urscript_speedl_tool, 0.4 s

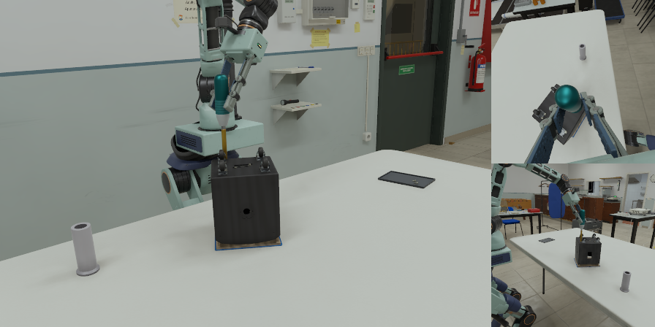R -61 138 1006, -37 82 -45, -78 0 63, 35. Base. Camera 1216, -1 28 96, 100 5 0

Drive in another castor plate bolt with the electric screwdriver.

speedl(in_tool([-0.001, -0.001, 0.002, 0.00, 0.00, 0.00]), a=5)
rq_move(209)
set_base([0.000, 0.000, 0.000])
